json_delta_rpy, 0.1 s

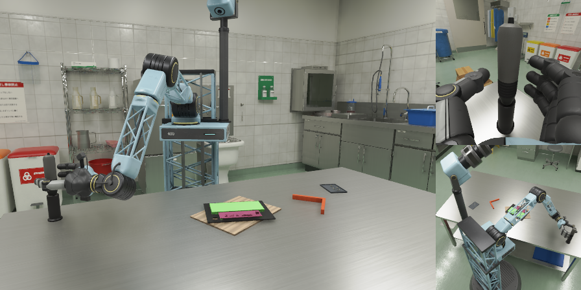R 727 -341 154, -23 -97 0, -97 23 0, 67, tips 0 -46 176, 30 44 178, 0 44 178, -30 44 178. Base. Camera 1651 324 444, -98 -9 -17, -9 100 0

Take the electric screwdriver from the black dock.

{"arm": {"grip": 0.38, "thumb": {"thumb_x": 0.0, "thumb_y": 1.2, "thumb_z": 0.0}, "index": {"index_x": 0.0, "index_y": -1.3, "index_z": 0.0}, "middle": {"middle_x": 0.0, "middle_y": -1.3, "middle_z": 0.0}, "ring": {"ring_x": 0.0, "ring_y": -1.3, "ring_z": 0.0}}}
